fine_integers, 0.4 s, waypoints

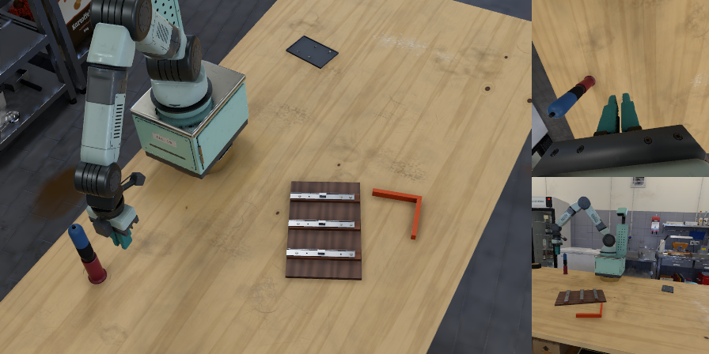R 138 -466 237, -2 1 -100, 100 6 -1, 10. Camera 917 -1001 1465, -37 53 -77, 86 51 -6
13840,-46564,23657,-21400,-22768,64,1046

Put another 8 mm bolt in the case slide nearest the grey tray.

27325,-40409,21368,-18438,-25033,81,1046
